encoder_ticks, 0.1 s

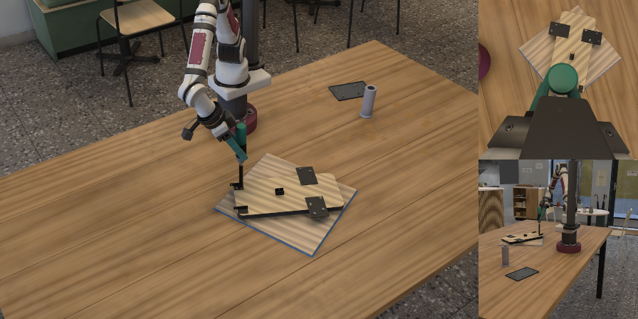R joints 47 27 106 8 77 -155, 309 -170 166, 18 47 -87, 94 -35 0, 30. Camera 1183 -754 1045, -63 42 -65, 55 83 0
2581,2354,3251,2140,2919,285,30

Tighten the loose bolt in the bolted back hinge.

2579,2355,3248,2139,2922,287,0
